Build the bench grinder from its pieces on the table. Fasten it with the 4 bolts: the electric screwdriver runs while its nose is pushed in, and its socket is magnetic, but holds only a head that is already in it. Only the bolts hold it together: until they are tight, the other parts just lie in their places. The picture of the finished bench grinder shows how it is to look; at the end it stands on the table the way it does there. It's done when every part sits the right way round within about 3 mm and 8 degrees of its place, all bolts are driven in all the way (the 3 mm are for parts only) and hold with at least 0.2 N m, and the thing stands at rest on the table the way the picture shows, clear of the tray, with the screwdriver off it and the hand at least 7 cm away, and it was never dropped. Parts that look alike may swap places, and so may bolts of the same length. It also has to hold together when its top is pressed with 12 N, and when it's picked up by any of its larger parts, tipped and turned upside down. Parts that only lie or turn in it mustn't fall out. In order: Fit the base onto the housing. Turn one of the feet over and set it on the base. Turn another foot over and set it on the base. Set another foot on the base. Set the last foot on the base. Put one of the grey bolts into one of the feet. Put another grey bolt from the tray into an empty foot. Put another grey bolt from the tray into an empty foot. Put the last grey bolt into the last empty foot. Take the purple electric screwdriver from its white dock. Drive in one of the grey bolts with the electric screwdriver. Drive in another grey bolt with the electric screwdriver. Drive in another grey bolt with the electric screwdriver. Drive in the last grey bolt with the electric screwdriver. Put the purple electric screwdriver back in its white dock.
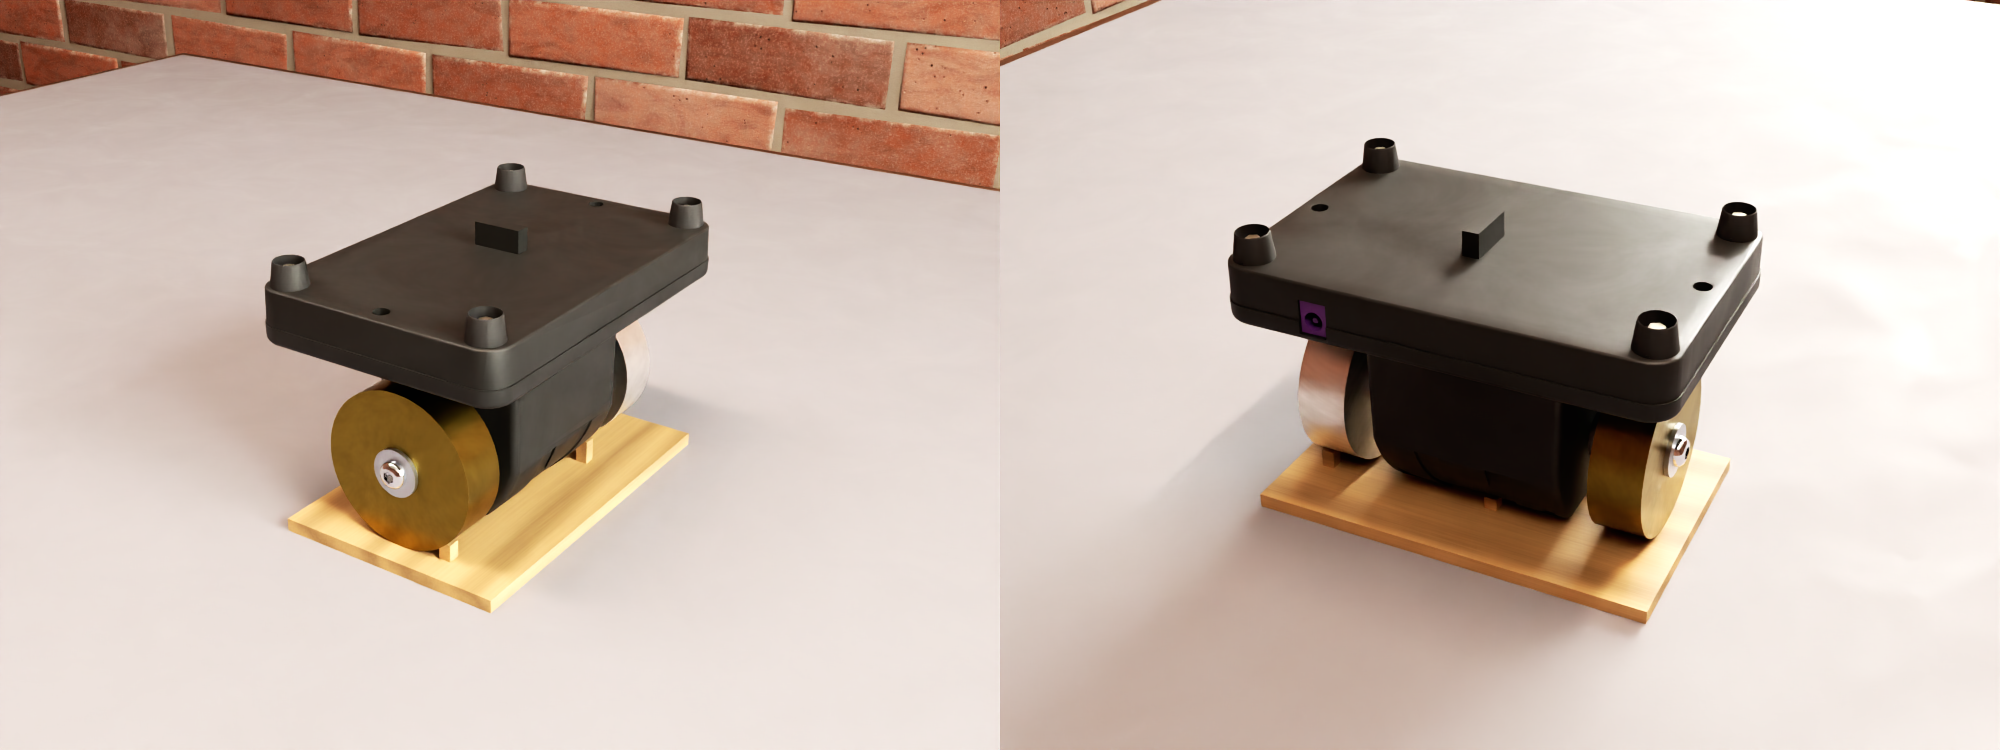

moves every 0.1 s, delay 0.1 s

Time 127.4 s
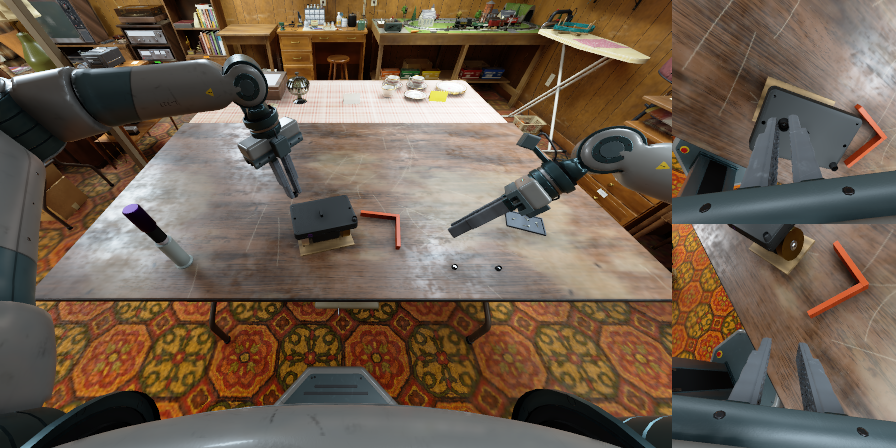C550 R575607333441581501559542569032e665552264 L475603364515599499571490570013e388536328 E500550

R560534495500500475500 L493511504501500510500
R560533494500500475496 L496507501
R559532494500500475500
R555532496500500476500
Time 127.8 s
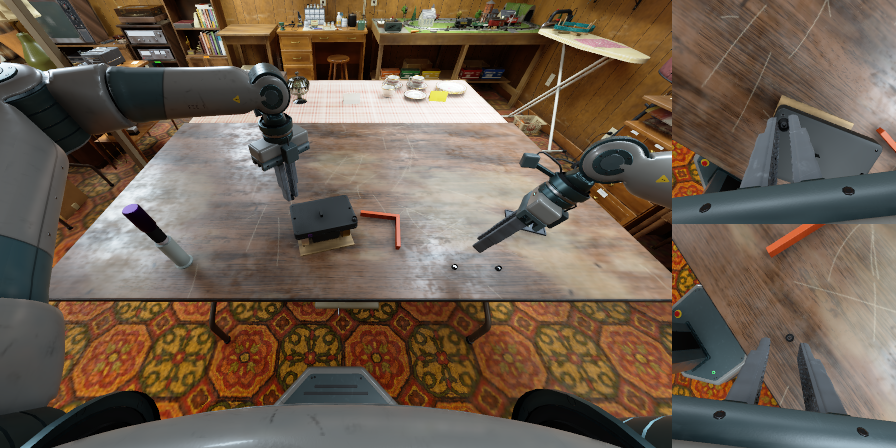C550 R599621331470596501569521569031e666553260 L472608366499600500571500570013e394535331 E500550

R550532498500499479500
R540530498500499483500
R530526498500499487500
R519520498500500491500e499501505
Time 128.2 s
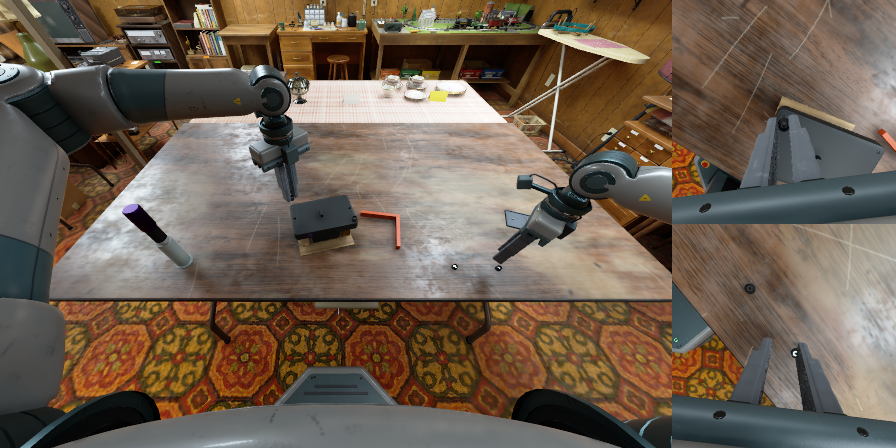C550 R616632331493600500572505570031e667554260 L472608366499600500571500570013e394535331 E500550

R509513499
R503508499
hold
hold
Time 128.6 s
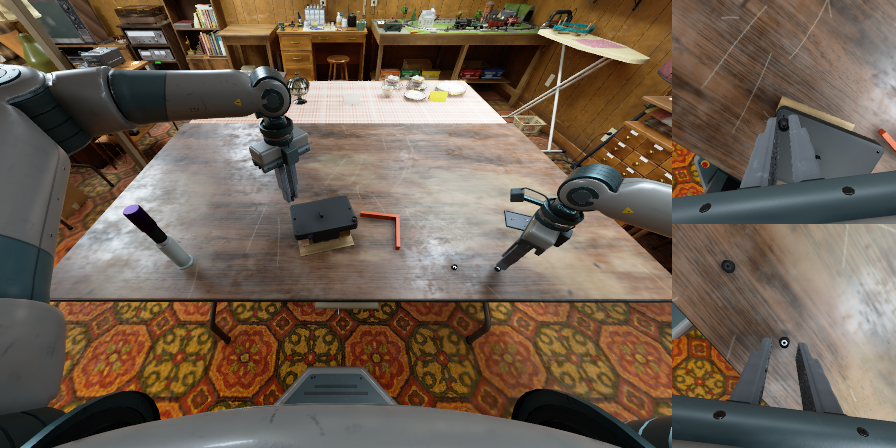C550 R619637330499600500572501570031e666555260 L472609366500600500571500570013e394535331 E500550

hold
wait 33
R499500500500500499497 L499501499
R500504499500500499507 L499505499
R500509499500500500497 L499511499
